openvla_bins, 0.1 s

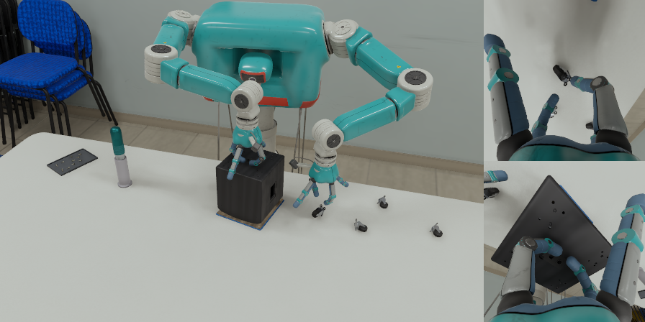R 16 8 1375, 1 84 55, -86 -27 42, 13, tips 0 -13 111, 96 0 109, 0 13 111, -96 0 108. L 235 108 1412, 1 84 55, -52 -46 72, 30, tips 0 22 123, 95 0 110, 0 -21 123, -95 0 110. Base. Camera 1693, -1 -84 -55

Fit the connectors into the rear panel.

128 128 129 128 128 128 28 128 128 128 128 128 128 128 128 128 128 128 128 128 128 128 128 128 128 61 128 128 128 128 128 128 128 128 128 128 128 128 128 128 128
